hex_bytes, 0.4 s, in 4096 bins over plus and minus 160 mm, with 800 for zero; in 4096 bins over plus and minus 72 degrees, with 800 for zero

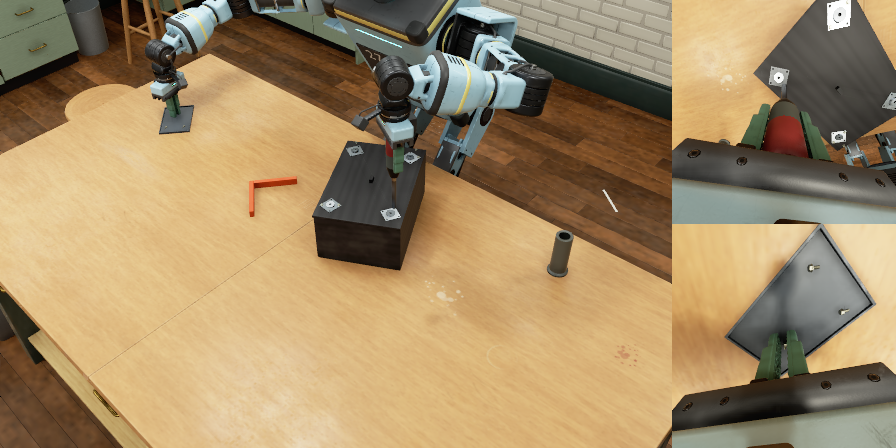R -588 1194 1903, 0 100 0, -49 0 -87, 10. L 75 932 1238, 0 100 0, -27 0 96, 36. Base. Camera 1210, -4 67 74, 100 6 0

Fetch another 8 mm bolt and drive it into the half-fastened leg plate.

800800800800800800E92800802805800800800FDD800800800
